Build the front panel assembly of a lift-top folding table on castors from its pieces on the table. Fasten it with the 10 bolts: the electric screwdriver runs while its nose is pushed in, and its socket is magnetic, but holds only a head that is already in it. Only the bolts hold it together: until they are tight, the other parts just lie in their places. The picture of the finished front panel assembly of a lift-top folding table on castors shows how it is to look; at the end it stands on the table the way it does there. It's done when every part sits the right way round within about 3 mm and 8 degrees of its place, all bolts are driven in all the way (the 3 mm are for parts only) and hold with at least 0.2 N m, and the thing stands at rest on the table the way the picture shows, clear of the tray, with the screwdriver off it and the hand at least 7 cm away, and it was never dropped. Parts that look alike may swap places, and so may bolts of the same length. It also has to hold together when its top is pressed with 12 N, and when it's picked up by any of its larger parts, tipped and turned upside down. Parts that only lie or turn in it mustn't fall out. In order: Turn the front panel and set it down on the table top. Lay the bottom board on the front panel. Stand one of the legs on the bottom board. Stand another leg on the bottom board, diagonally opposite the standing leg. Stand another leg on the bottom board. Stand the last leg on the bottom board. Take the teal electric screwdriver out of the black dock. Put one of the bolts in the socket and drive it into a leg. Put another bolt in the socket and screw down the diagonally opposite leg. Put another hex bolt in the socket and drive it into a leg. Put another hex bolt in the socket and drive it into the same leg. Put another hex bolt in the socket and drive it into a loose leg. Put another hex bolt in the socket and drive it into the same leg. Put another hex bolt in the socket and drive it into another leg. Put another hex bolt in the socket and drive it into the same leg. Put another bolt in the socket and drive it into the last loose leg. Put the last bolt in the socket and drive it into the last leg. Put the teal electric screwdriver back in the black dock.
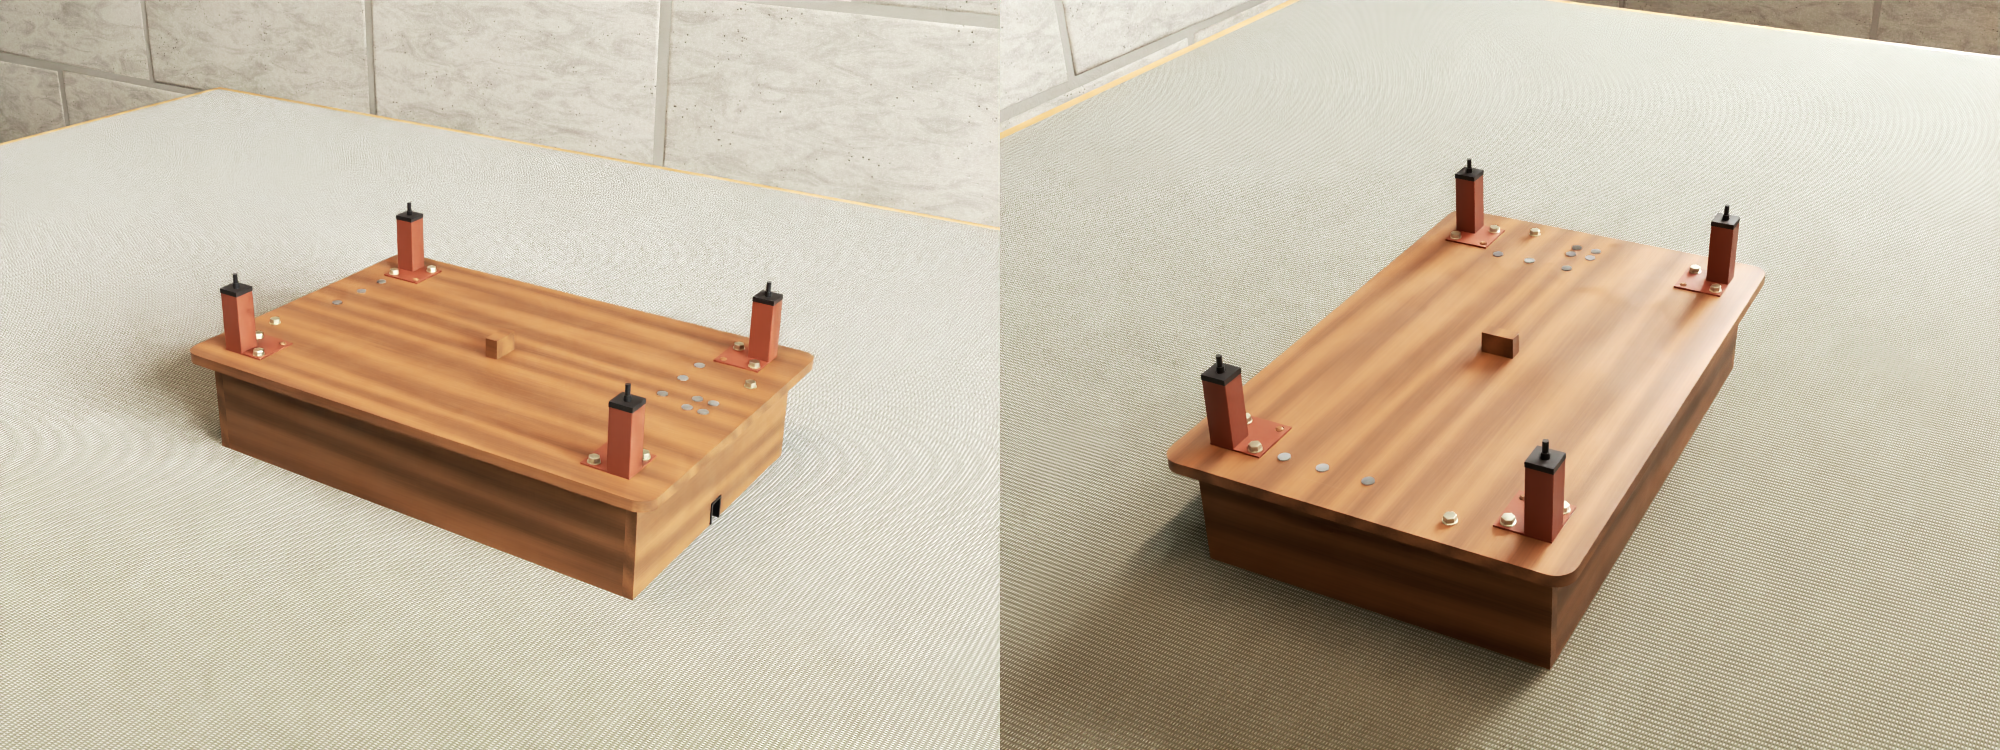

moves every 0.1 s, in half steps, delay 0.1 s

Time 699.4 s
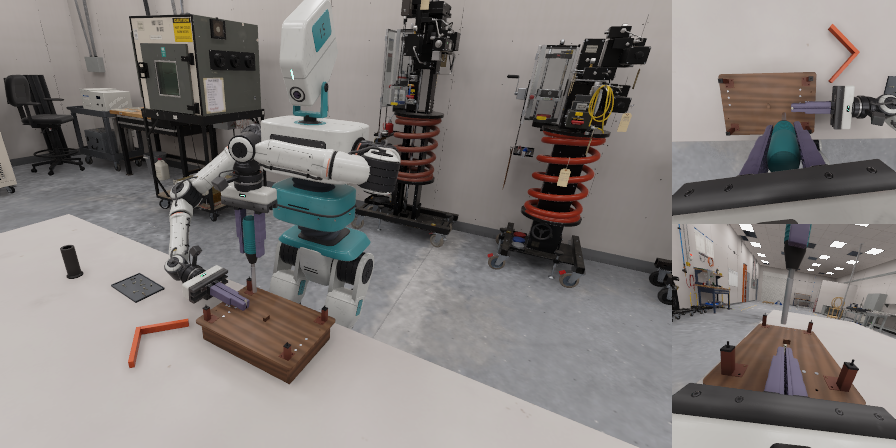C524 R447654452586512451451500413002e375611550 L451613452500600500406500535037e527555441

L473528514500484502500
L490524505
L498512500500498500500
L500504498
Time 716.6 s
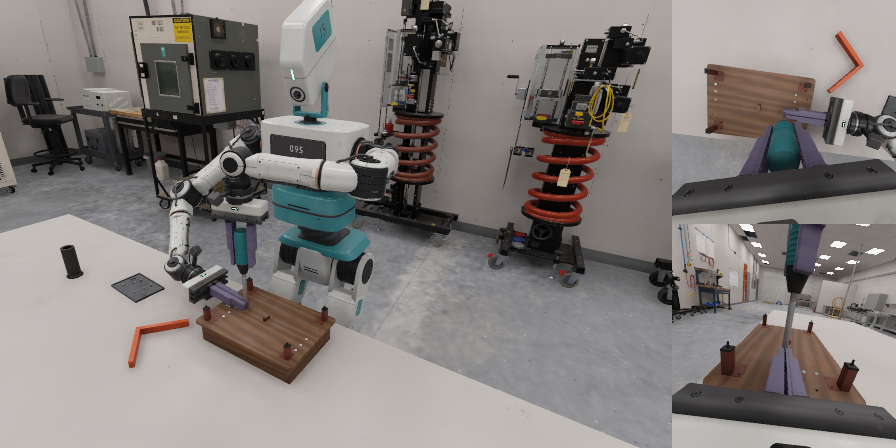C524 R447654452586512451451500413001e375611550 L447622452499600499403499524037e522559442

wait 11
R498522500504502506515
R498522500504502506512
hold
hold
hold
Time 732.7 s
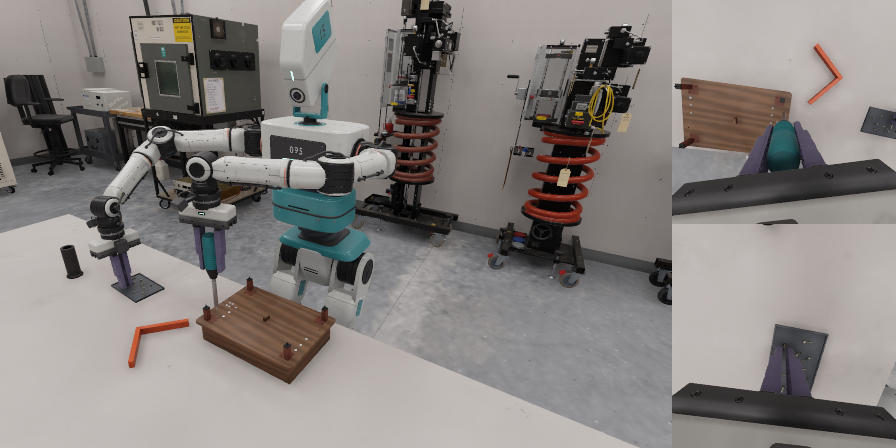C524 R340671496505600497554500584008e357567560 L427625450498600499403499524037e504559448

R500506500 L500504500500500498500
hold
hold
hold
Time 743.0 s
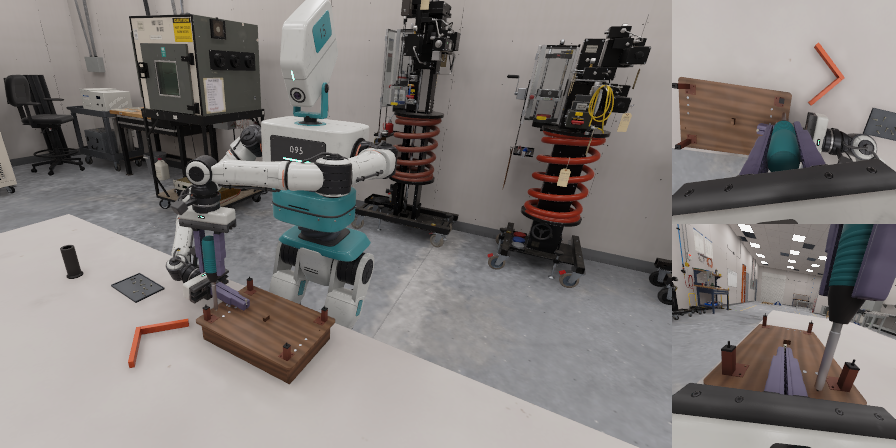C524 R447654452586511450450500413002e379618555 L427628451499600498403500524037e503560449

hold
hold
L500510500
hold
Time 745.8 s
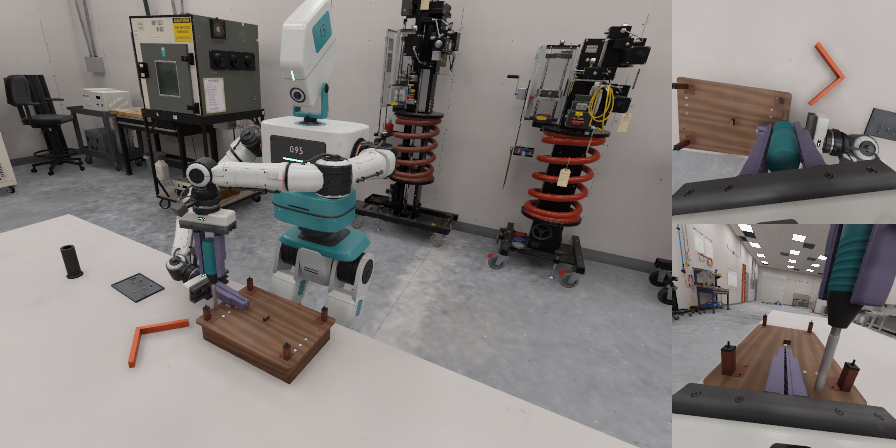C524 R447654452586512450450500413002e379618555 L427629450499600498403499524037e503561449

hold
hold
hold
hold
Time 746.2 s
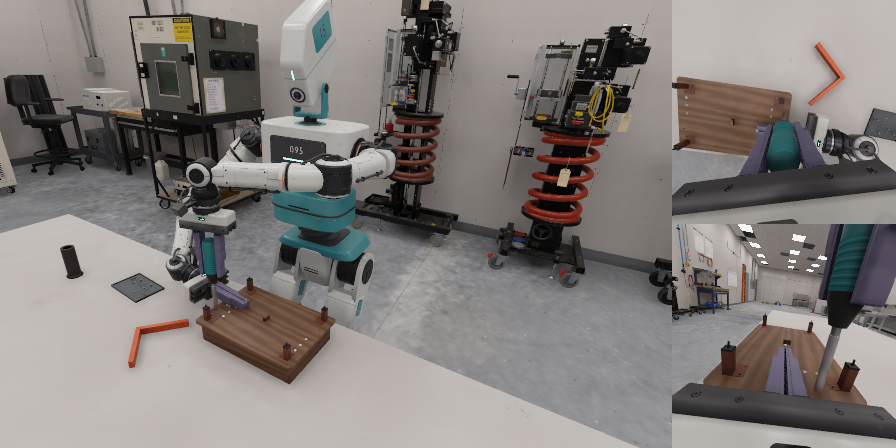C524 R447654452586512450450500413002e379618555 L427629450499600498403500524037e502561449

hold
hold
hold
hold
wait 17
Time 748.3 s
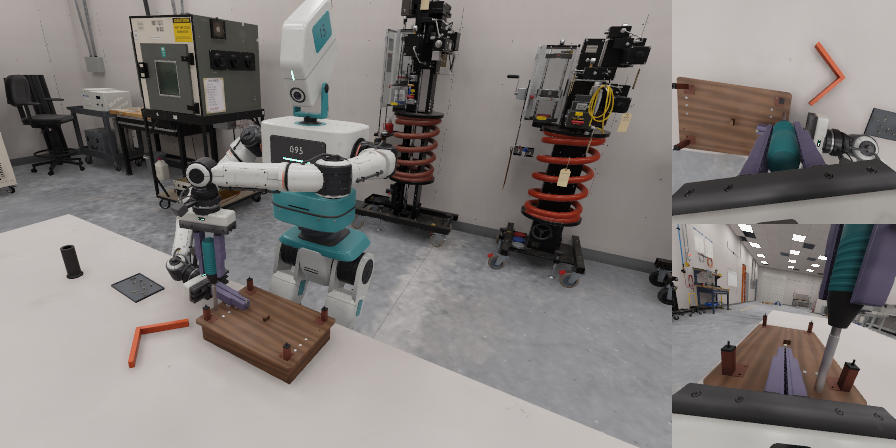C524 R447654452586512450450500413002e379618555 L427629450499600498403500524037e503561449

hold
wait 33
L502506502
L502502502
L502492502
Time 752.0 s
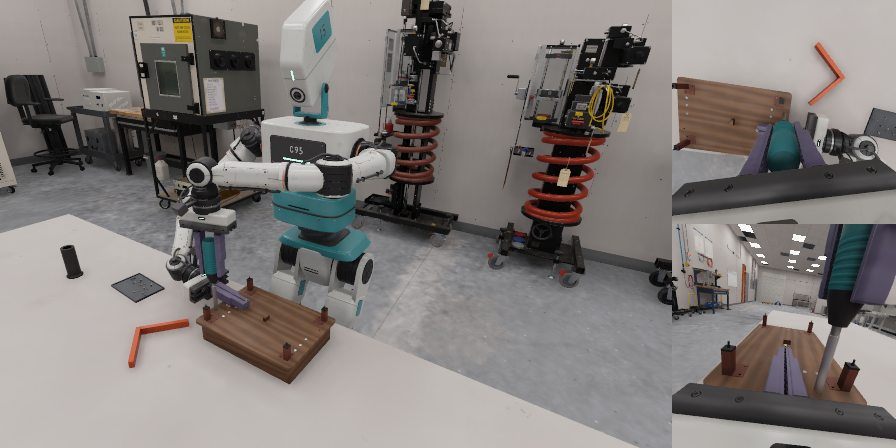C524 R447654452586511450450500413002e379618555 L427628451499600498403499524037e503561449

L504480504
L511462509
L519452512
L533456511
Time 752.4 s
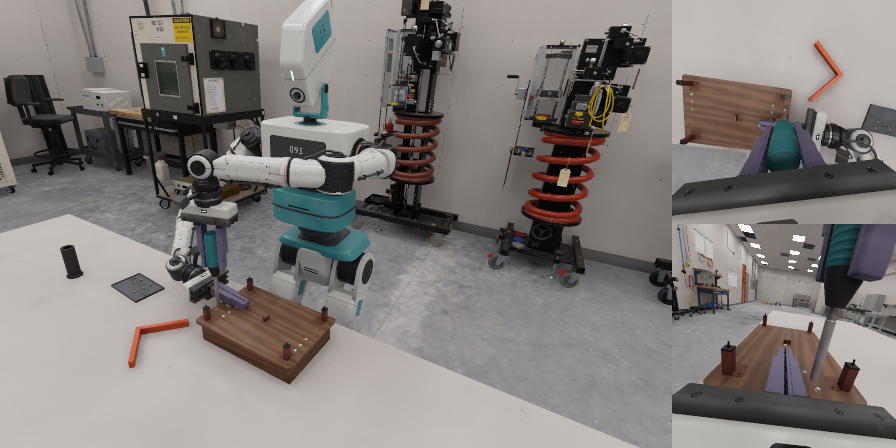C524 R447654452586511450450500413002e379618555 L429622453499600499403499524037e505557448

L549464512
L565476507
L572488502
L560502499
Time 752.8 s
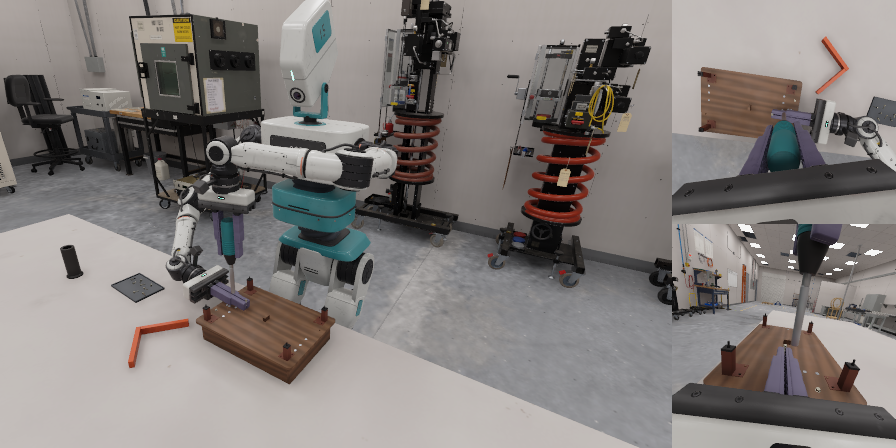C524 R447654452586511450450500413002e379618555 L442616455498600499403499524037e517555443

L538510499
L516512501
L504510500
hold
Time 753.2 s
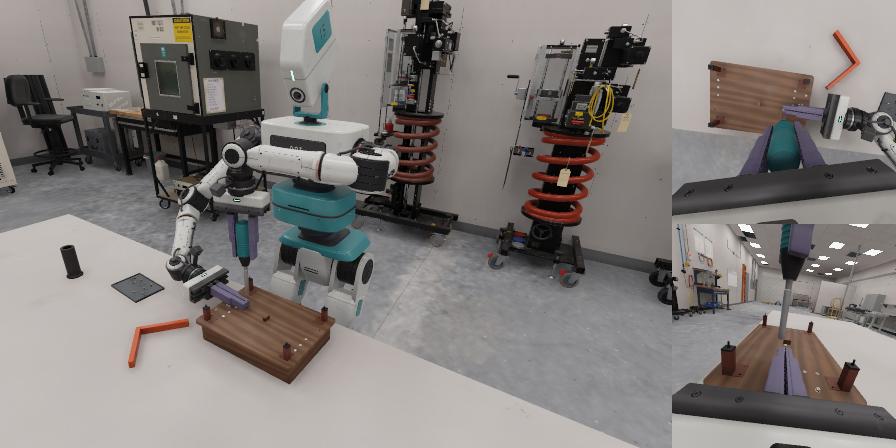C524 R447654452586511450450500413002e379618555 L447618455499600499403499524037e522556442

L500502498
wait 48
L500500496
L499504492
L497506488
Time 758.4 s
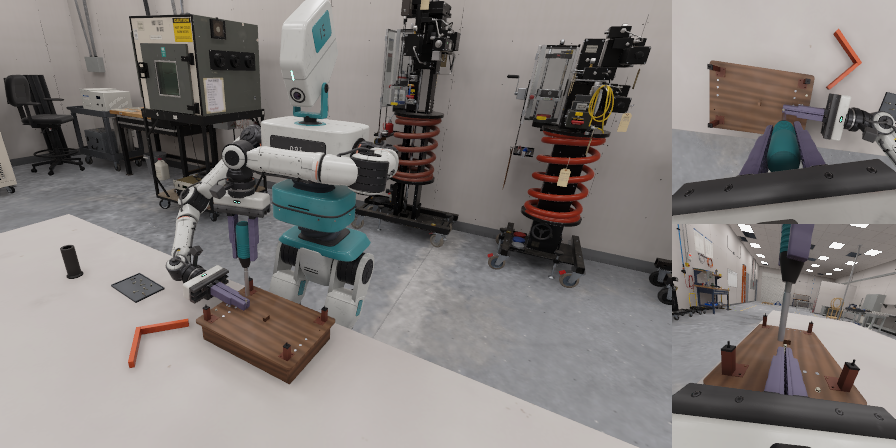C524 R447654452586511450450500413002e379618555 L447619455499600499403499524037e522556442

L497508486
L497510488
R500524502 L500510494
L500508498
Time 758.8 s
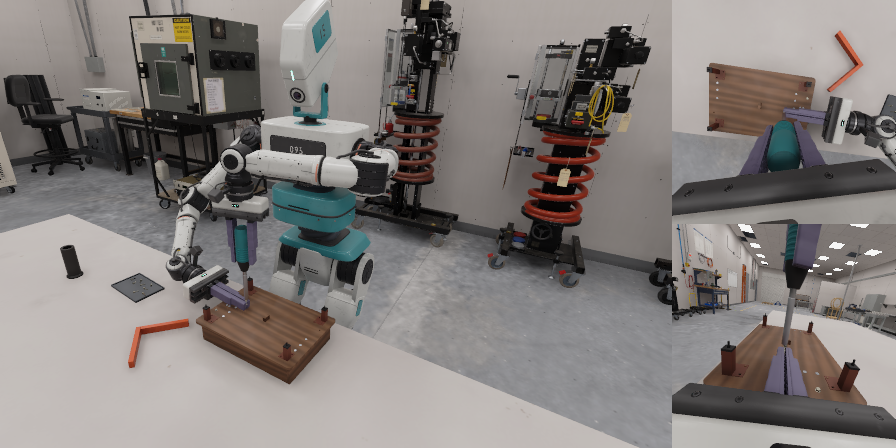C524 R447654452586511450450500413002e379618555 L447621452499600499403499524037e522557442

L500512498
L500514498
L500514498
L502514498
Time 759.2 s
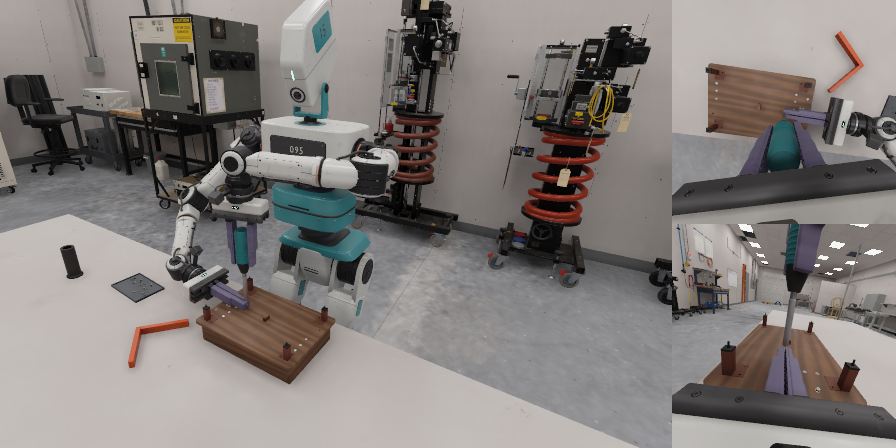C524 R447654452586512450450500413002e379618554 L447622452499600499403499524037e522558442

hold
L500508500
R500524504504500506504 L500504500
L500502500
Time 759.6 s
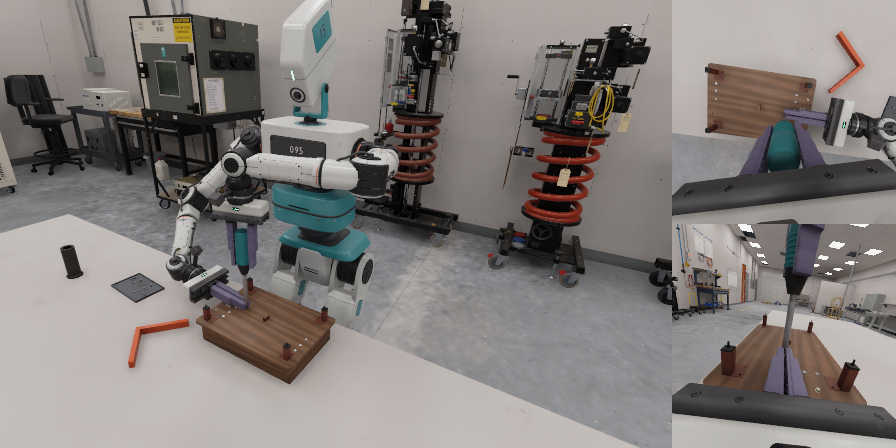C524 R447654452586512450450500413003e379618555 L447622452499600498403499524037e522558442

L500500500
hold
hold
hold
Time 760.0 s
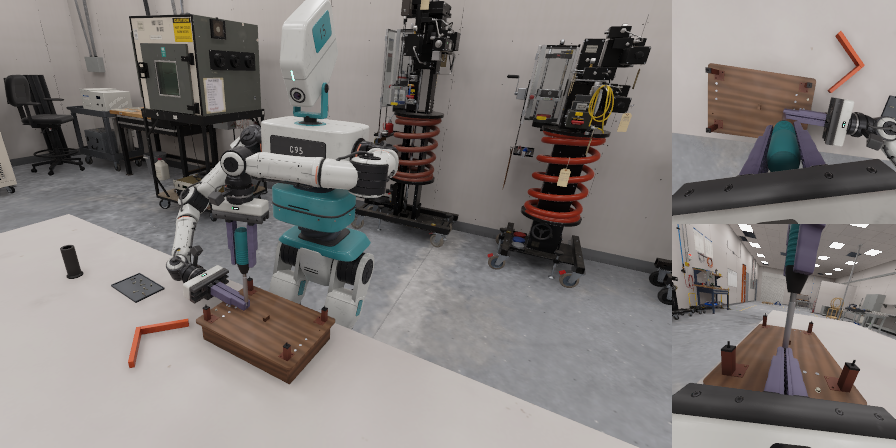C524 R447654452586512450450500413002e379618555 L447622452499600499403499524037e522558442

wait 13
R500526502504500506515
R500526502504500506511
hold
L498502498
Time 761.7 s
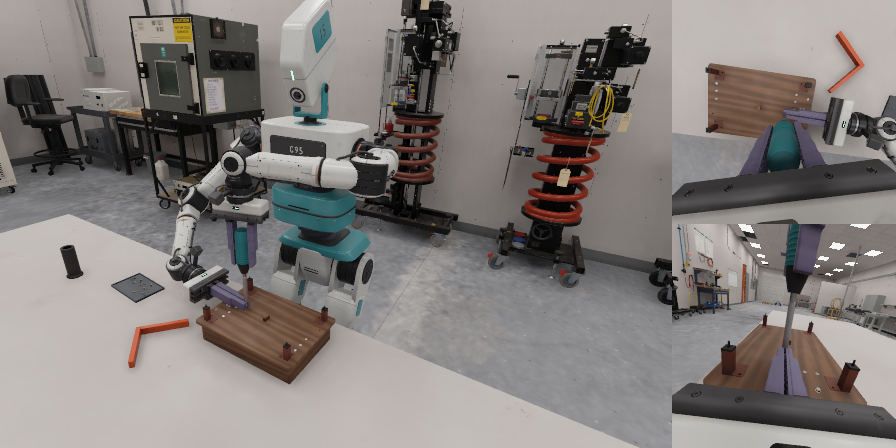C524 R447654451586512450449499414015e379618554 L447622453499600499403500524037e522558442

hold
hold
hold
L500500498
hold
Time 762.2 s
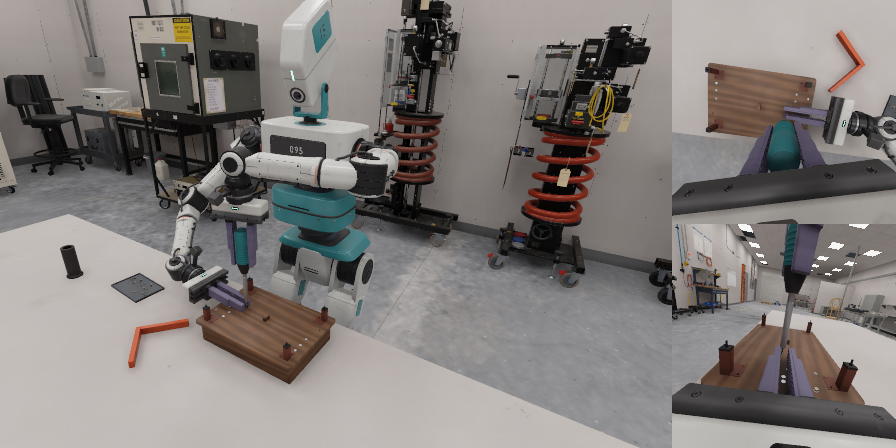C524 R447654452586511450450499414012e379618554 L447622453500600499403500524037e521558442

hold
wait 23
R503524508
R503522508 L498494498
R503518508 L500488498
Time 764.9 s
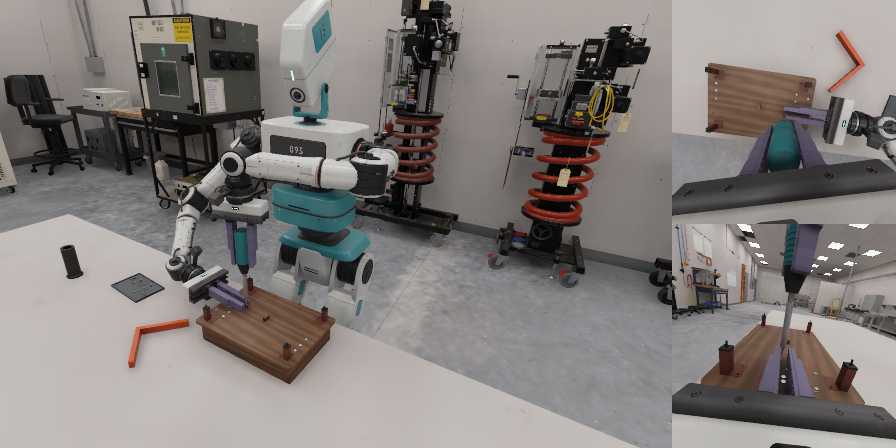C524 R447654452586511450449499414012e379618555 L447622453499600499403500524037e522558442

R501510508 L504478498
R495504506 L513476493
R489498507 L527482486
R481492510 L542490478
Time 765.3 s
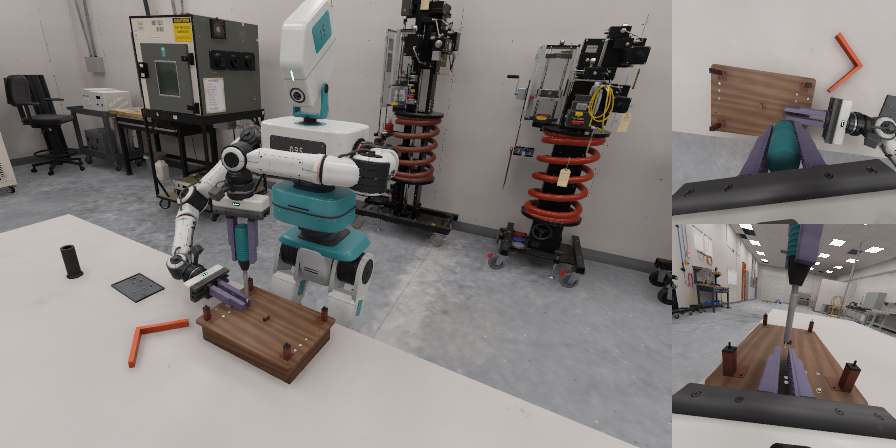C524 R447654453586513450450500413013e378618555 L448619452499600499403499524037e523556442

R469490517 L554496472
R456490528 L560500469
R443490537e473476532 L562502471
R429490540504500500500 L560502473
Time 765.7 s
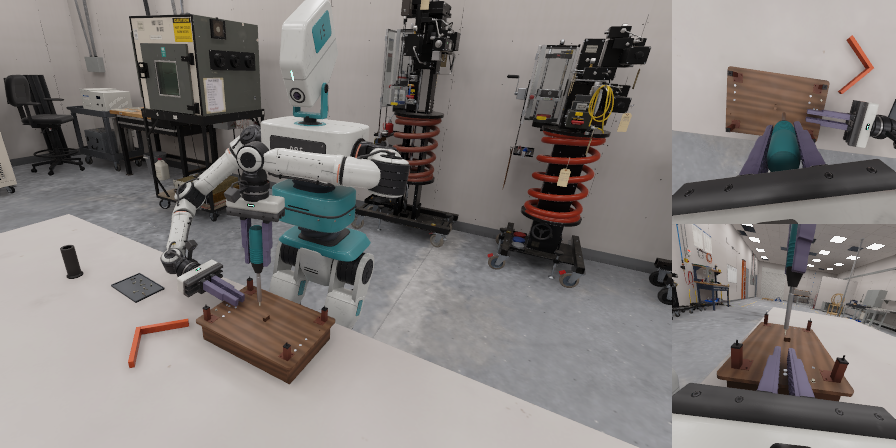C524 R441652457586515450450500413013e375615560 L459618446499600499403499524037e535556440

R419492543510500501500 L560504473
R415498545520502504500 L560504473
R414508547535506507500 L560502471
R412518547549510510495 L562500471
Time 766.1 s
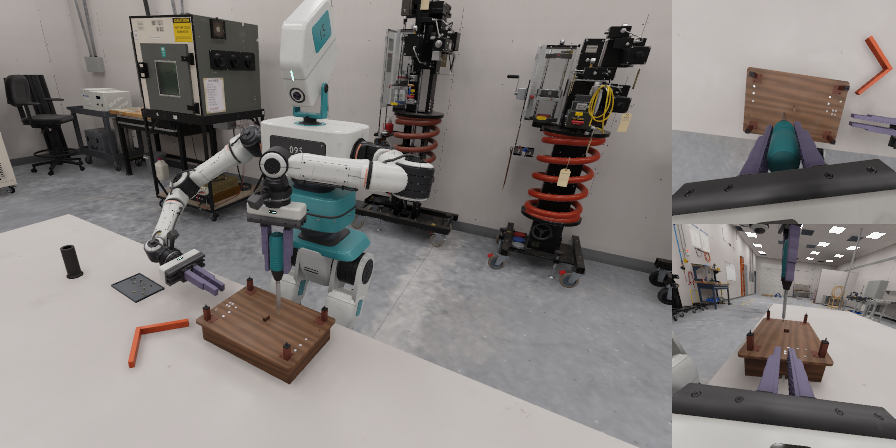C524 R423651466585520451449506414013e367607568 L472619440499600499403499524037e548558440

R410522548559514513500 L562502471
R410522548565518515500 L558502473
R409524546566524517504 L556502475
R407524546564528519500 L553502480
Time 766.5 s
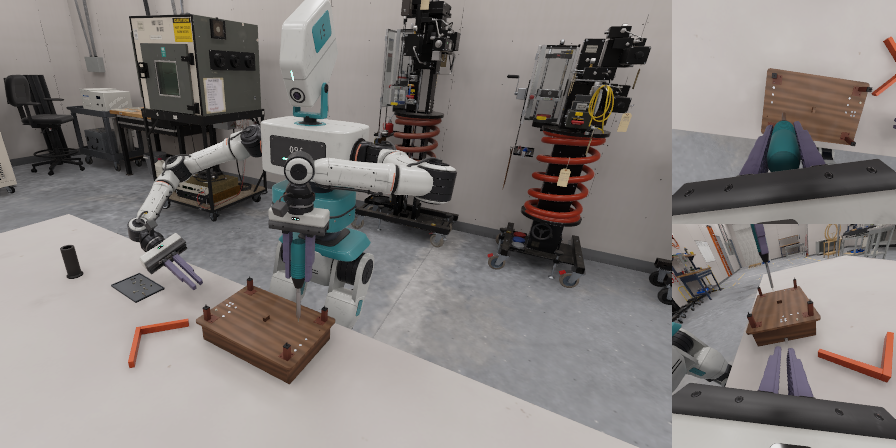C524 R401655478575551458436539433006e359590575 L487620433499600499403499524037e564560444

R406522548562532519500 L543506488
R404520548558536521500e489450507 L532510497
R404520550556540525500 L523514508
R404520550552544528500 L517514513
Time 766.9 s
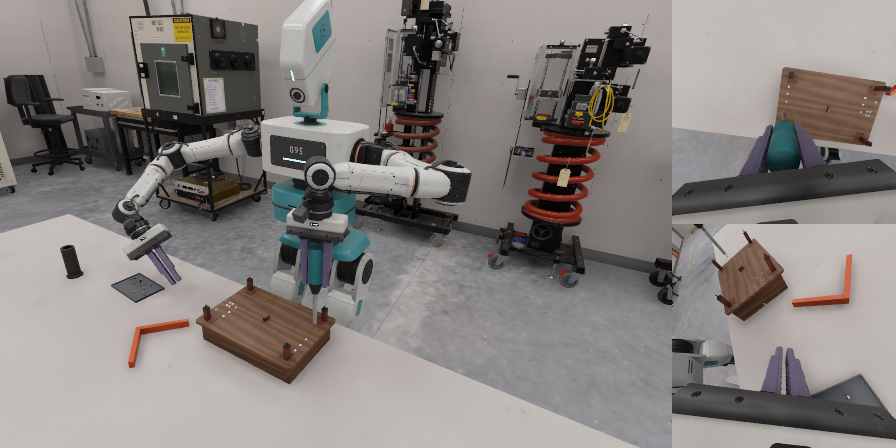C524 R383660487559575469420550468007e357582577 L495621430499600499403499524037e569561446

R404520548548546528500 L511508511
R404520548545548530500 L504504506
R406516550541548533500
R410512550537548533500
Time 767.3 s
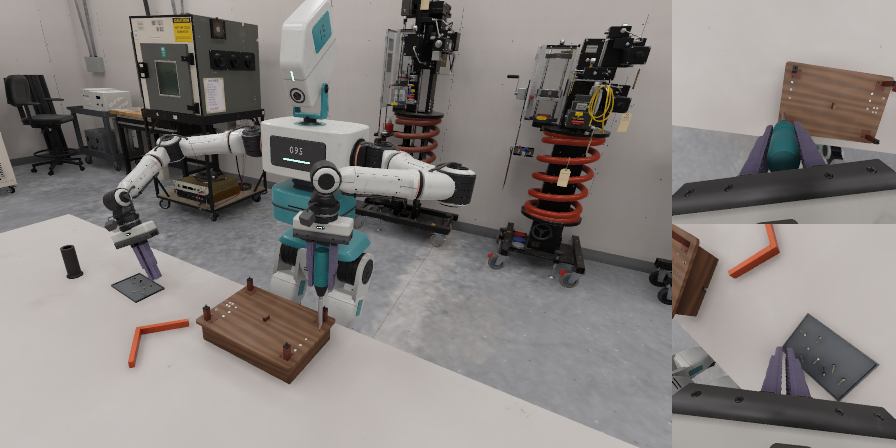C524 R362664498533593485407535515007e356576577 L498624432499600499403499524037e572562447

R419510543531544532500
R433510534522536526500
R454508526516524519500
R473502516509514511500
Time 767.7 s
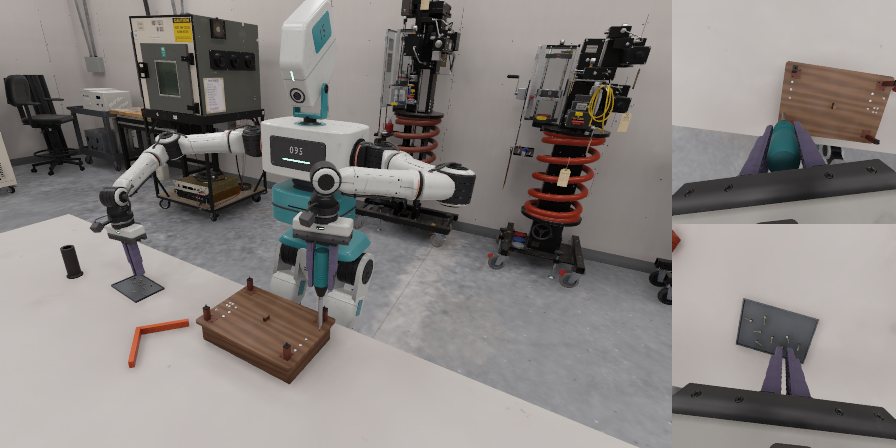C524 R343666508507600502415505552007e356574575 L498624432499600499403499524037e572563447

R489500507502506506500
hold
hold
hold
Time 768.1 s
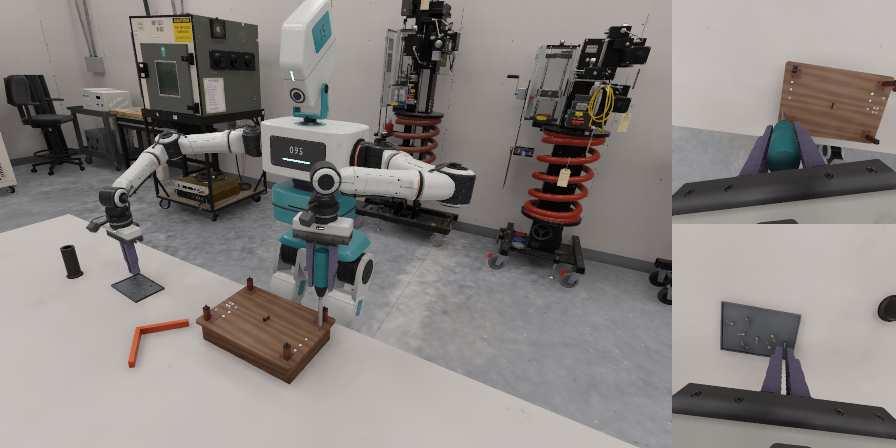C524 R341666510503600504417500555007e356573575 L498624432499600499403499524037e572562447

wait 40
R500502500
R500506500500502500500
R500512502502504500500 L500500500
R502518502 L500504500
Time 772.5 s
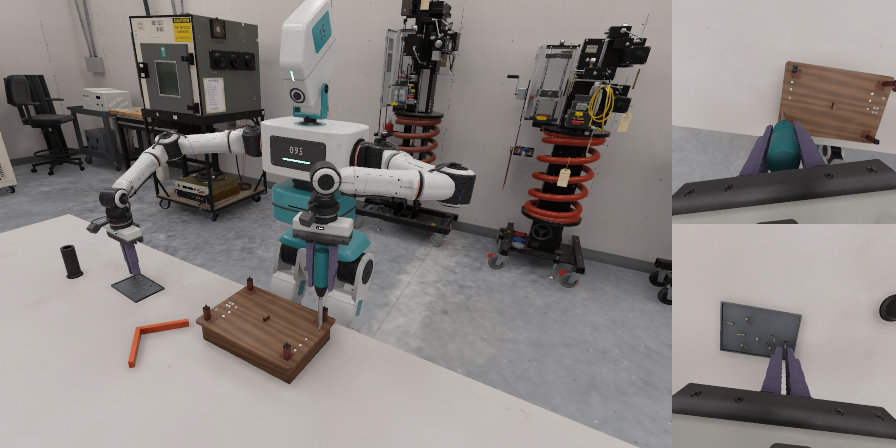C524 R341668510503600505418500557007e356574575 L498624432499600499403499524037e572563447

R502522502500504500500e500500494 L498508500
R500518502 Le500498500
R498512500 L500502500
R500508500
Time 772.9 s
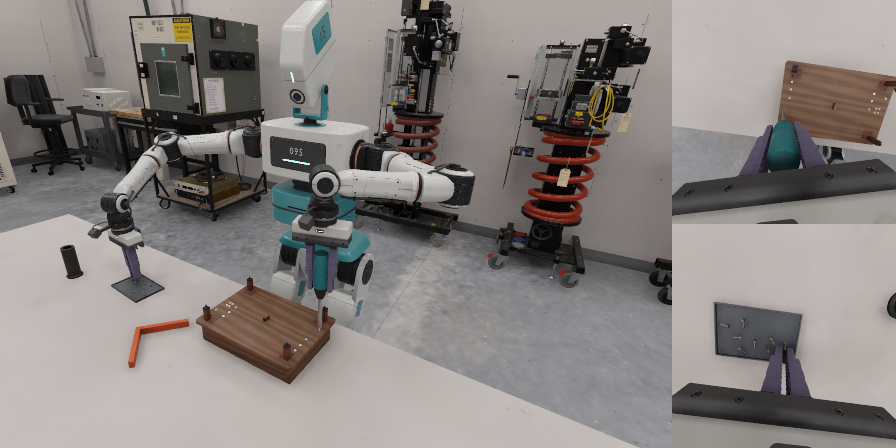C524 R341671510504600505419500558007e356574574 L497625432499600499403499524037e572563447

R500506500
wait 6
R500504498500500500497
hold
L500500500
L500504498
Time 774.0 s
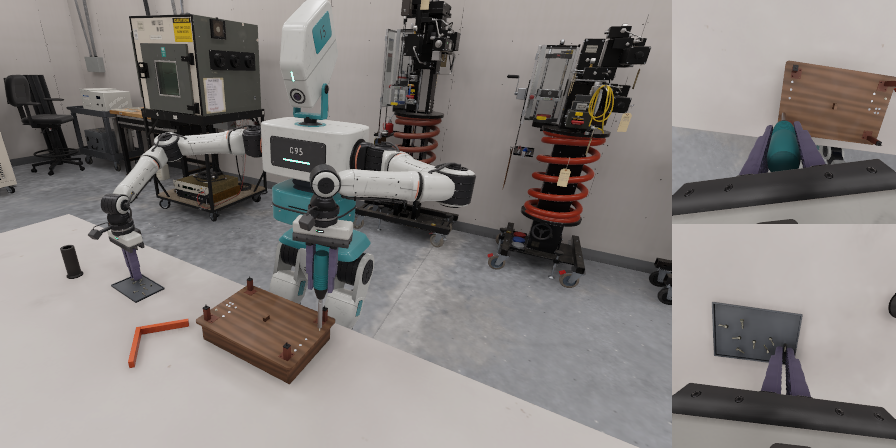C524 R341672510503600505419500558007e356574573 L498626432499600499403499524037e572563447

L500508498
L500510500
R500504500500500500497 L500510500
L500512500
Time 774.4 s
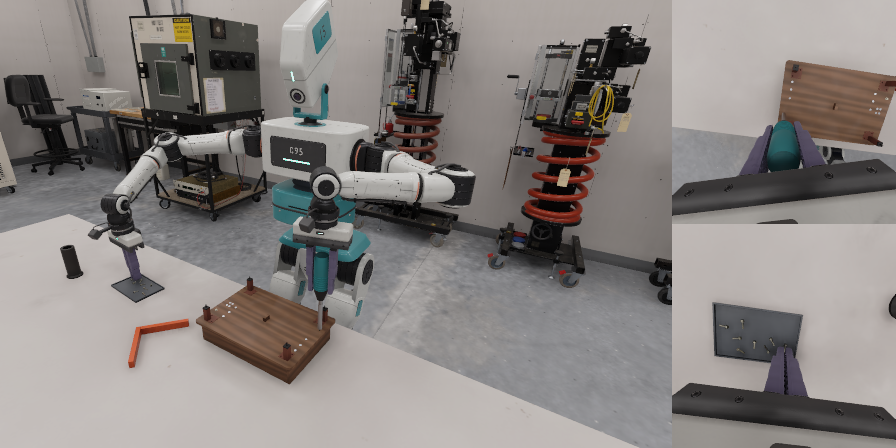C524 R341672510503600505419500558002e356574573 L498627432499600499403499524037e572563447

L500512500
R500504500500500500504
hold
hold
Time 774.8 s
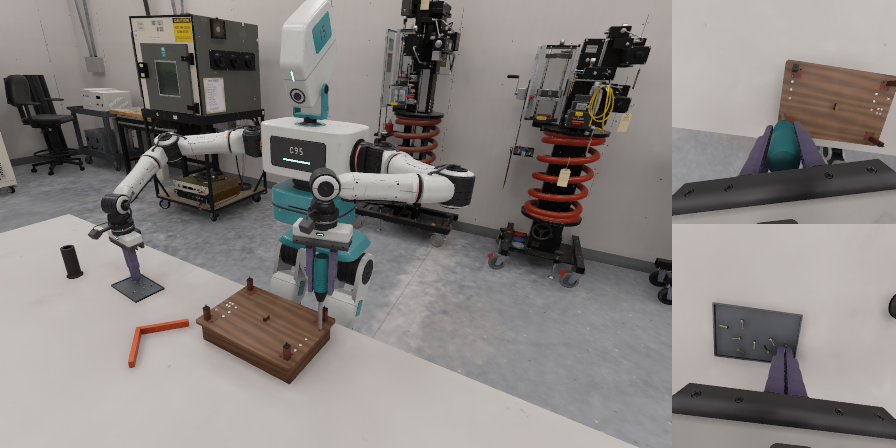C524 R341672510503600504419500558001e356574573 L498628433499600499403499524037e572564447

hold
hold
hold
hold
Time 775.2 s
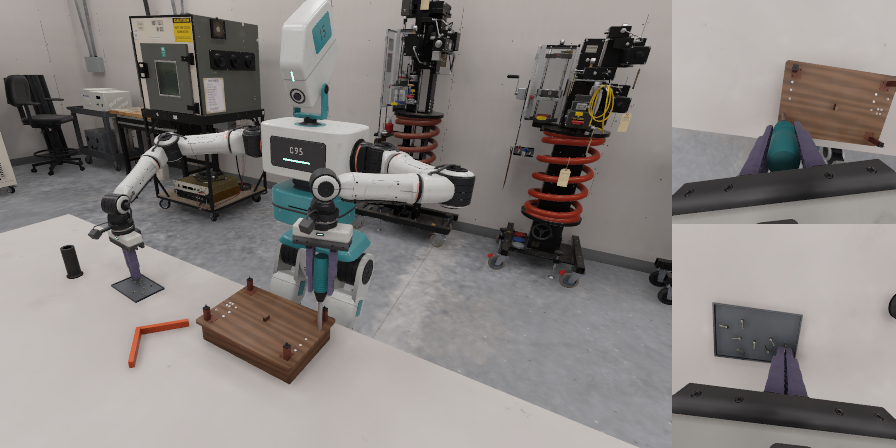C524 R341672510503600504419500558002e356574573 L498628432499600499403499524037e572564447

hold
hold
hold
hold
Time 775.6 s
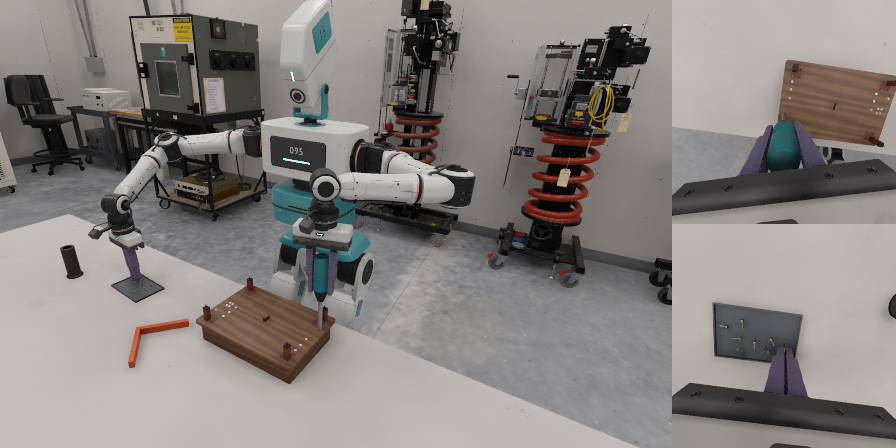C524 R341672510503600504419500558002e356574573 L498628433499600499403499524037e572564447

hold
hold
hold
hold
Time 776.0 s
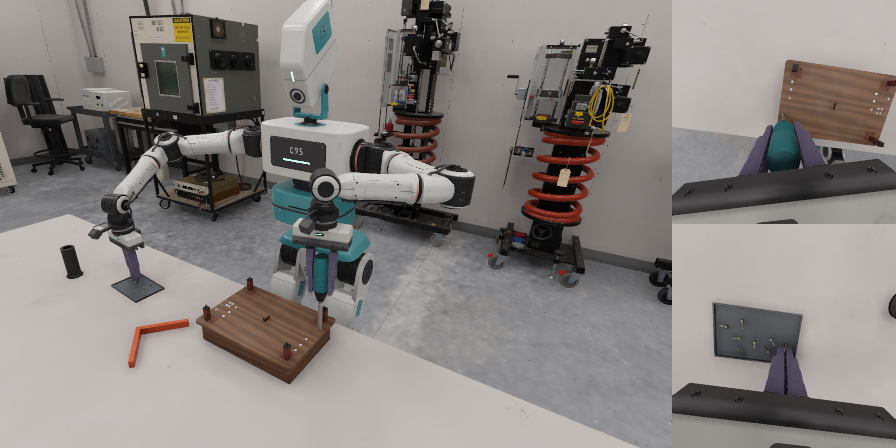C524 R341672510503600504419500558002e356574573 L498628433499600499403499524037e572564447

L500508498
hold
hold
R502500500500498500500
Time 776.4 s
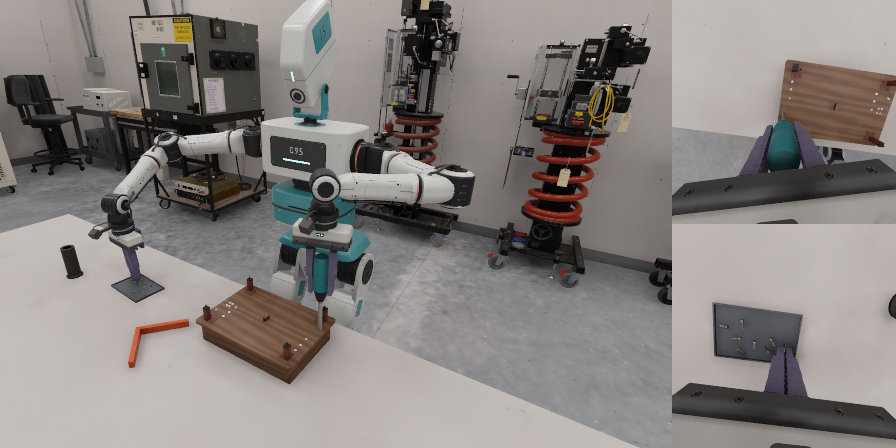C524 R341672510503600504419500558002e356574573 L498628433499600500403499524037e572564447

R506492498500496498500 L500510500
R521482486493488491500
R546476474486476481500
R571476464478462472500
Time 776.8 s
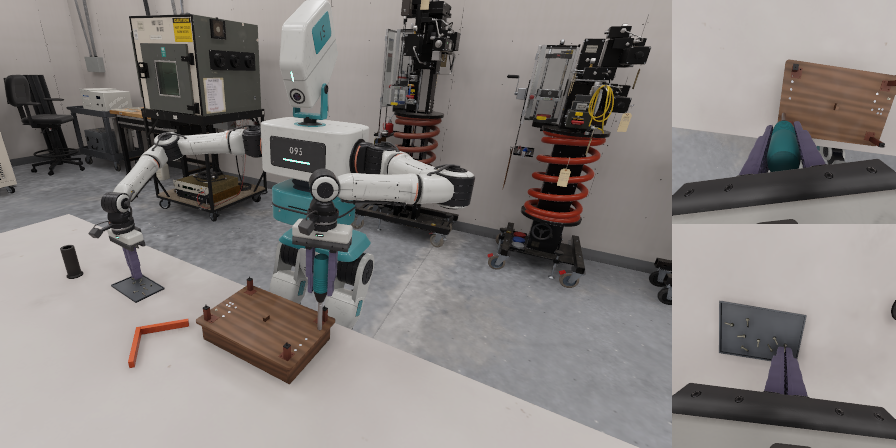C524 R343670509506600502416504554002e356574574 L497628433499600499403499524037e572564447

R592476452469452464500
R602478445461448463500
R604482445457448465500
R604482445451450468500
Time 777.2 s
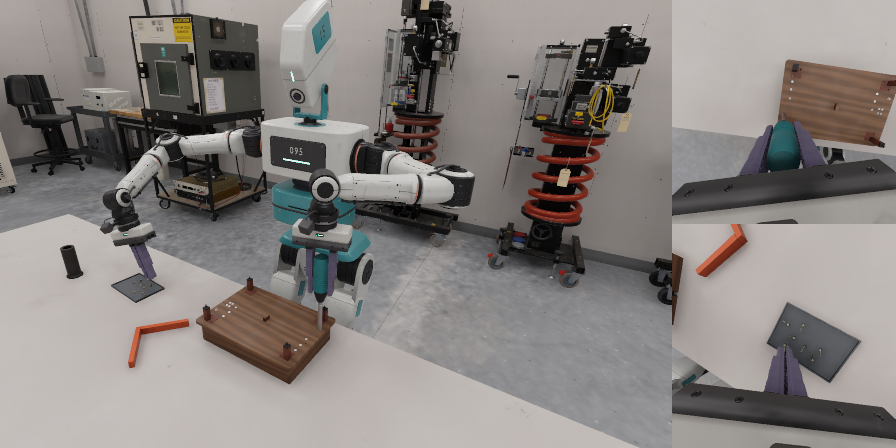C524 R362665499531594487408533520002e356576577 L497628433499600499403499524037e572564447

R604480445447452470500 L500508500
R602480445444456473500
R600478448440460475500 L500510500
R598476448436462477500
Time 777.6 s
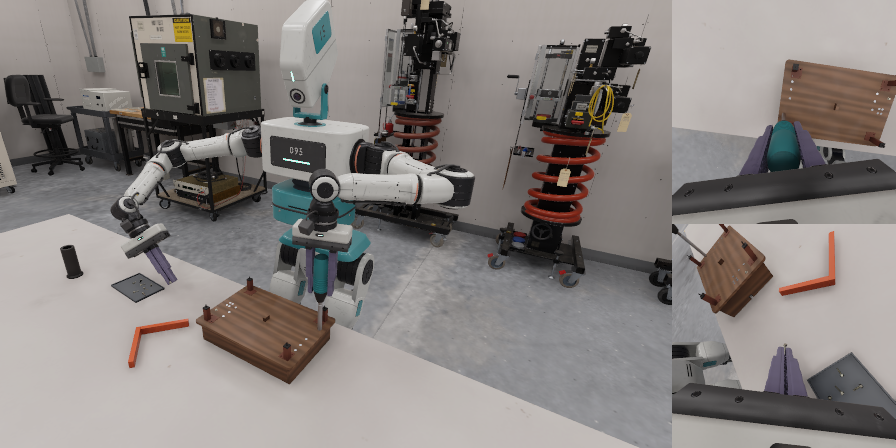C524 R384661487558576470419550470002e357582576 L497628433499600499403499524037e572564447

R596476448434466479500
R596476448432472481500e521556482
R596474450428478484500
R592476450431482486500 L500510500
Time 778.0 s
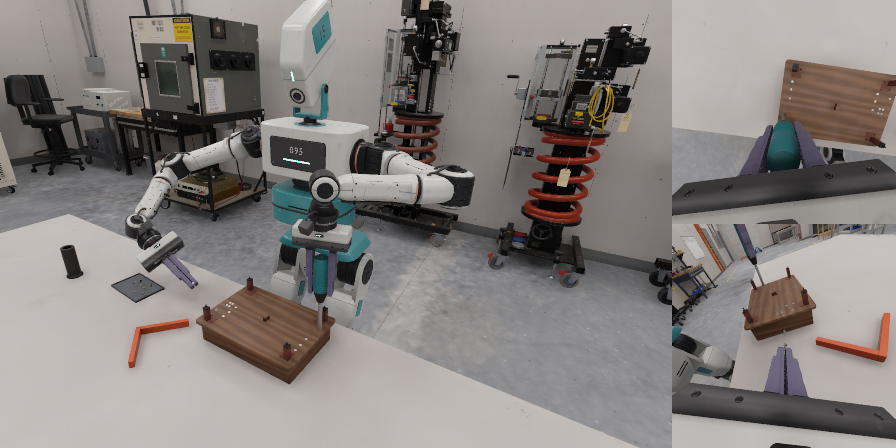C524 R405655476577547457439536429002e360593573 L497628433499600499403500524037e572564447

R590480450439486489500
R586484453455492492500
R583490455474498496500
R579496455488500499500
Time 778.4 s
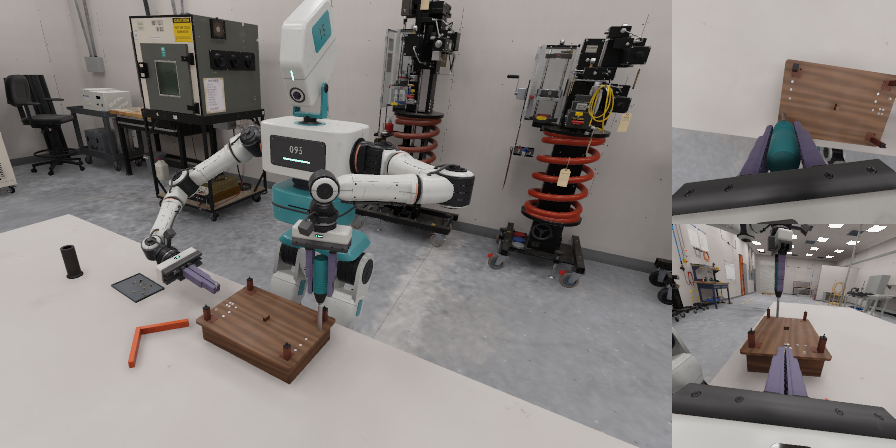C524 R425651465585518451449505414002e369608567 L497629433499600499403500524037e572563447

R575502456e522518456 L502508500
R565508461500500500500
R550512470500500500500
R533516481 L500508500
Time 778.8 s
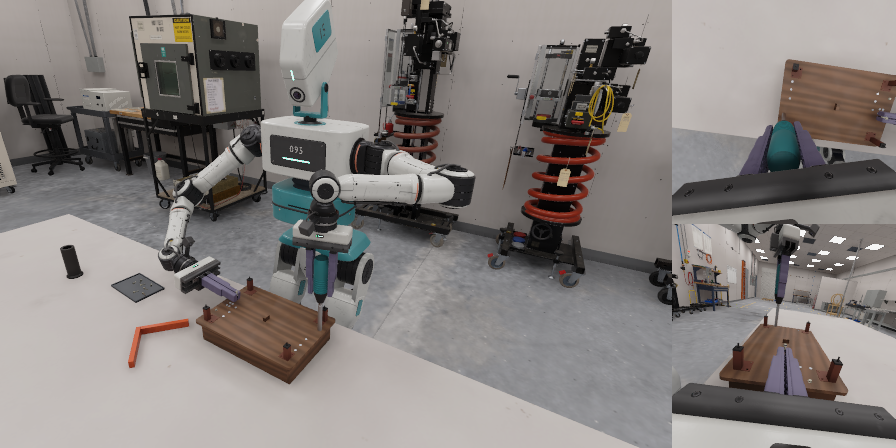C524 R441651455585515450450500414002e374614558 L498629433499600499403499524037e572563447

R517518489
R510518495
R504520498
R502518500 L500508500
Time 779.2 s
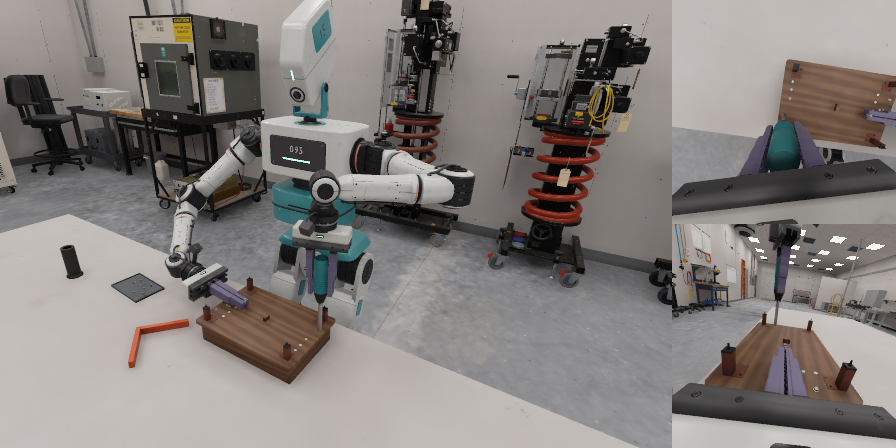C524 R446654452586514450450500414002e378617555 L497629433499600499403499524037e572563447

R500522500
R502524500
hold
hold
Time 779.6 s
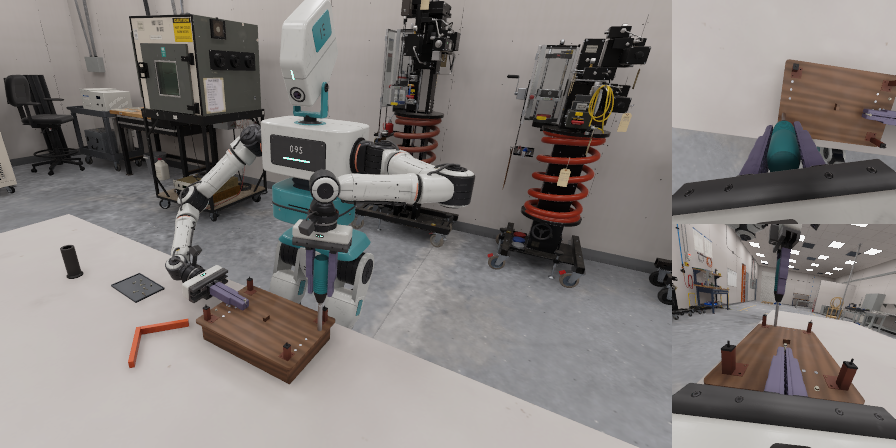C524 R446654452586512450450500414002e379618555 L497629433499600499403500524037e572563447

hold
hold
hold
hold
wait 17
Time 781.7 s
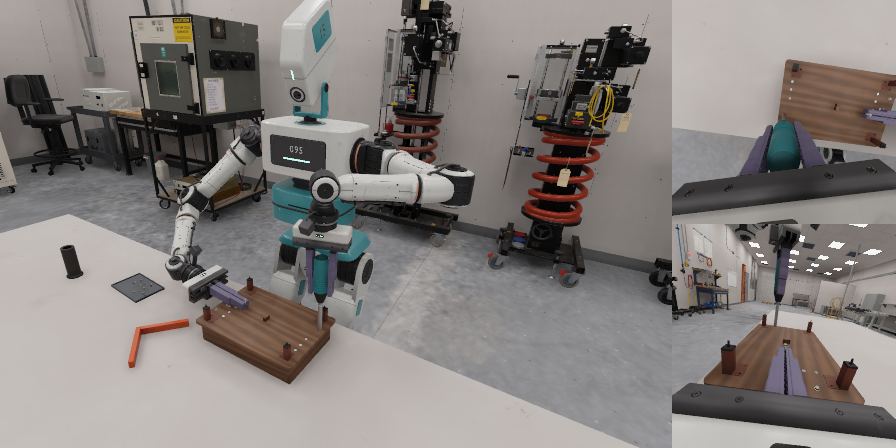C524 R446654452586512450450500414002e379618555 L497629433499600499403500524037e572563447

hold
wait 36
L500506498
L500502498
L500494498
